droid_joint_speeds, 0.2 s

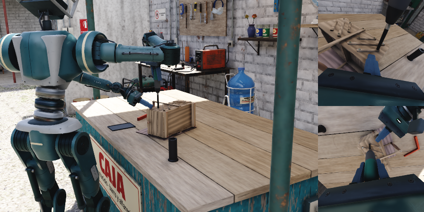R joints 75 74 -65 117 -99 99 -105, 411 -362 326, 13 -10 -99, 58 82 0, 32. L joints 64 -12 -101 60 -92 12 -20, 421 -312 169, 12 -87 -47, -99 -13 -1, 0. Torso joints 476. Base. Camera -1197 -972 599, 91 34 -24, 35 -94 -3

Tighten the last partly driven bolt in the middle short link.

[-0.01, 0.01, -0.01, 0.01, -0.01, -0.02, 0.00, 1.00, 0.00, 0.00, 0.00, 0.00, 0.00, 0.00, 0.00, 1.00, 0.000, 0.000, 0.000, 0.00]
